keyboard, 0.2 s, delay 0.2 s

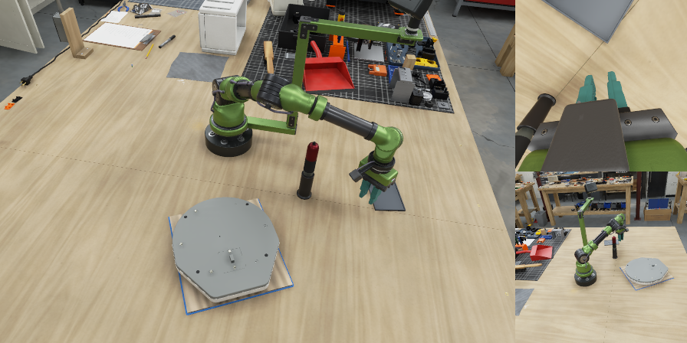R 361 813 737, 2 100 2, 67 0 -74, 23. Camera 896, 3 70 71, 100 -5 0

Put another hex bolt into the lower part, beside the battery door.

> d33 f10 w32 k1 q12 z3
